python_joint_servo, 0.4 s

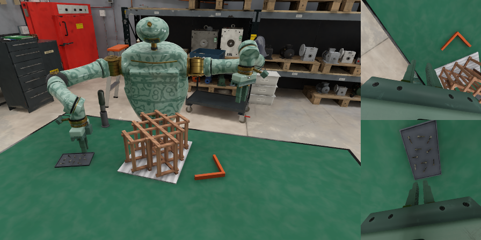R joints 97 48 -90 92 -127 103 -84, 560 -277 80, 0 0 -100, -100 -10 0, 13. L joints 124 76 -86 106 159 -144 124, 440 419 274, 0 0 -100, 56 -83 0, 26. Torso joints 220. Base. Camera 1320 127 628, -88 2 -47, 1 100 2
right.servo_j([1.698, 0.844, -1.566, 1.608, -2.212, 1.805, -1.469])
right.gripper.move(0.013)
left.servo_j([2.156, 1.331, -1.499, 1.857, 2.772, -2.516, 2.166])
left.gripper.move(0.026)
torso.move(0.220)
base.move(0.000, 0.000, 0.000)

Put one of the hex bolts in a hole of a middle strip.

right.servo_j([1.699, 0.838, -1.566, 1.596, -2.216, 1.813, -1.446])
